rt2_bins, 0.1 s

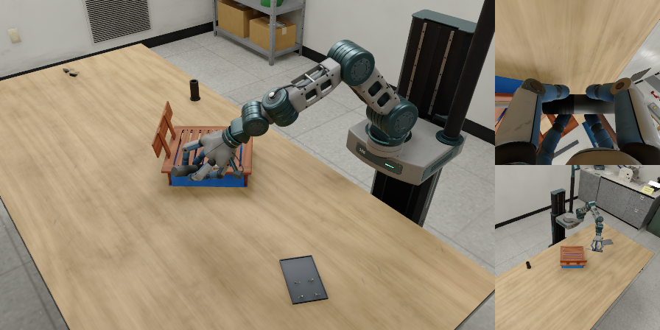R 725 -220 943, 42 -53 -73, 50 -54 68, 42, tips 0 -31 156, 32 0 156, 0 30 156, -30 0 156. Base. Camera 1289 658 1746, -52 -60 -61, -75 66 0

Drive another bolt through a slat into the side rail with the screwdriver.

0 122 112 135 125 118 113 212 128 128 128 128 128 128 128 128 128 128 128 128 128 128 128
